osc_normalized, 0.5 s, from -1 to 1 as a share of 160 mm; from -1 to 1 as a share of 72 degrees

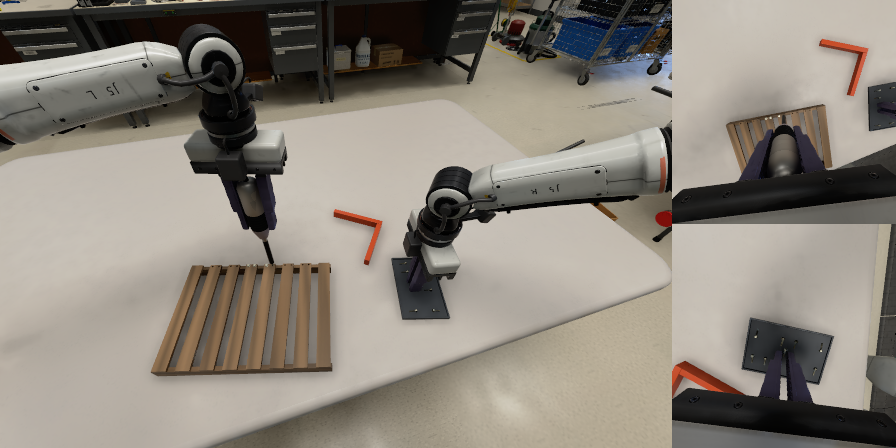R 453 -162 15, 0 0 -100, -99 -11 0, 10. L 480 150 176, -4 0 -100, 0 -100 0, 36. Base. Head 1 48. Camera 148 2 539, 67 2 -74, 2 -100 0

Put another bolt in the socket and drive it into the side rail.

[0.005, 0.000, 0.003, 0.000, 0.000, 0.000, 1.00, 0.000, 0.000, 0.000, 0.000, 0.000, 0.000, 0.59, 0.000, 0.000, 0.000, 0.000, 0.000]
